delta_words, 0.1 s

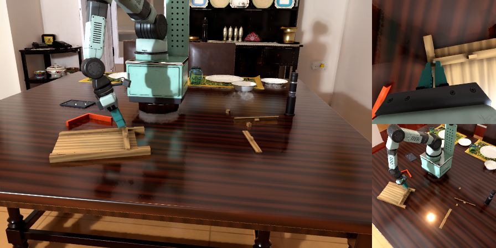R -240 381 1103, 37 92 9, 22 1 -98, 11. Camera 429, 0 33 94, 100 -1 0

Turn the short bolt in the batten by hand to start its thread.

R right 1 up 13 away 2 tipnear 2 tipleft 7 open 7
